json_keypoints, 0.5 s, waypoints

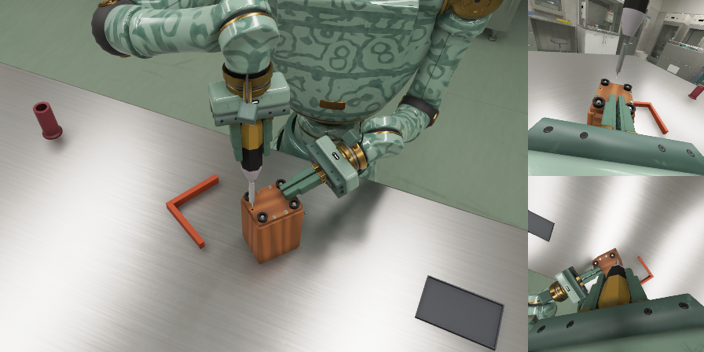R 523 -128 319, 13 4 -99, 38 -92 1, 33. L 472 -70 157, 57 -79 -22, -81 -58 0, 3. Base. Camera 1066 -32 933, -62 -9 -78, -14 99 0
{"right": {"points": [507.7, -133.2, 438.4, 512.5, -103.2, 319.3, 532.9, -152.6, 319.7]}, "left": {"points": [403.4, 25.6, 183.1, 462.1, -76.4, 157.0, 481.1, -62.8, 157.0]}, "base": [0.0, 0.0, 0.000]}

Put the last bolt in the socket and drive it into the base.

{"right": {"points": [505.2, -134.8, 426.4, 516.1, -119.4, 307.4, 524.0, -138.6, 307.4]}, "left": {"points": [405.5, 24.6, 172.3, 461.9, -77.3, 140.2, 483.6, -61.7, 140.2]}, "base": [0.0, -0.2, 0.000]}
